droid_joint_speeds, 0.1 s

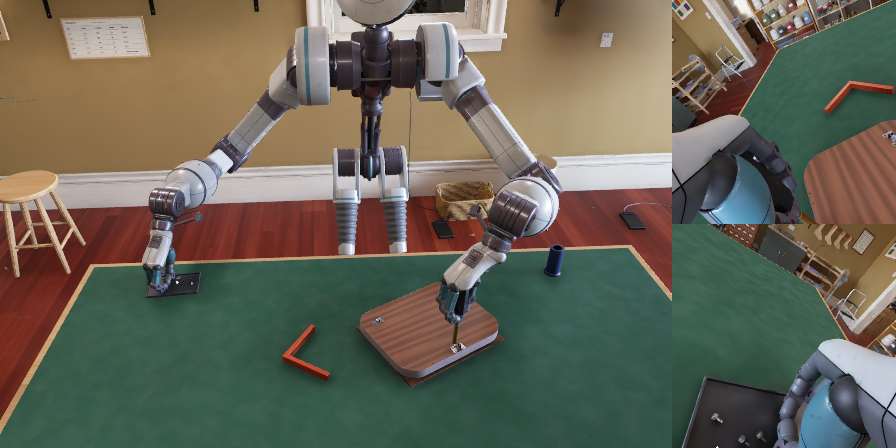R joints -3 36 34 110 42 -57 5, 476 -648 763, 8 0 -100, 95 -30 8, 0, tips 24 48 132, 28 68 135, 9 56 79. L joints 71 30 -36 87 63 -78 -21, 814 136 935, -1 0 -100, -59 81 1, 22, tips 22 -36 153, 34 -78 154, 9 -80 155. Torso joints 475. Base. Camera 1793 -144 1795, -85 0 -53, 2 100 -3

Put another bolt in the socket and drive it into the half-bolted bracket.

[0.01, 0.06, 0.00, 0.15, 0.02, -0.13, 0.06, 1.00, 0.000, 0.000, 0.000, 0.000, 0.000, 0.000, 0.000, 0.000, 0.000, -0.06, 0.02, 0.01, 0.01, -0.01, 0.08, -0.05, 0.94, 0.000, 0.000, 0.000, 0.000, 0.000, 0.000, 0.000, 0.000, 0.000, 0.000, 0.000, 0.000, 0.00]
